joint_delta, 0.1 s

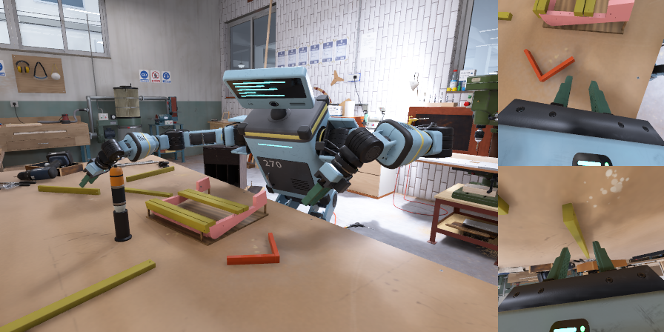R joints 119 53 -84 54 -137 73 -108, 680 -656 815, 29 -64 -71, 90 44 -3, 44. L joints 153 76 -112 108 -56 64 -73, 506 315 884, 19 -59 -79, -96 4 -26, 33. Torso joints 260. Base. Camera 1213 629 1153, -78 -58 -22, -60 80 0

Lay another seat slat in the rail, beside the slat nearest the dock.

R486507504501503479512500 L500500500500500500499500
